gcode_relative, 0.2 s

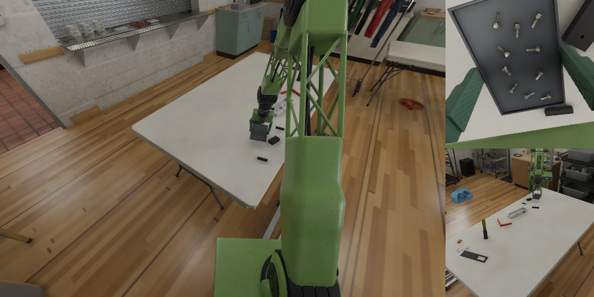R 791 1 76, 1 0 -100, -22 -98 0, 96. Base. Head 2 48. Camera 19 198 762, 67 2 -74, 3 -100 0

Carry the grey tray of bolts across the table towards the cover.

G91 G1 X0.0 Y0.0 Z0.0 A0.0 B0.0 C0.0 S85.9
M100 (base) 36.9 -25.2 1.4
